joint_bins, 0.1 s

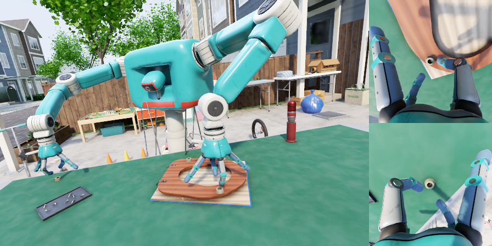R joints 73 39 -94 67 -89 62 12, 536 -239 40, 0 0 -100, -86 -50 0, 38, tips 0 -26 111, 94 0 110, 0 25 111, -96 0 109. L joints 76 85 -115 115 -100 46 -87, 336 429 72, -1 0 -100, -70 -71 0, 38, tips 0 26 123, 95 0 110, 0 -25 123, -93 0 112. Torso joints 483. Base. Camera 791 682 382, -76 -60 -25, -59 80 -12

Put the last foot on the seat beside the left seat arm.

128 128 128 128 128 128 128 77 128 128 128 128 128 128 128 128 128 128 128 128 128 128 128 128 128 128 128 75 128 128 128 128 128 127 128 128 128 128 128 128 128 128 128 128
